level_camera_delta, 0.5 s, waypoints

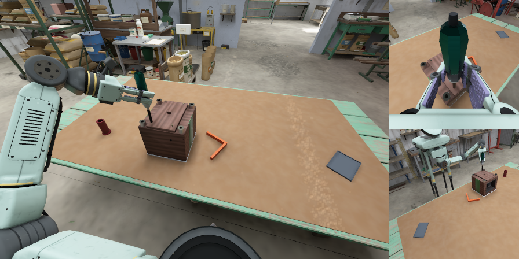R -174 266 462, 70 51 50, 58 1 -81, 29. Base. Head 14 43. Camera 593, 0 68 73, 100 0 0

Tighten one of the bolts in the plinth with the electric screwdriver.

R500508500500500500471 B500500500 E499500
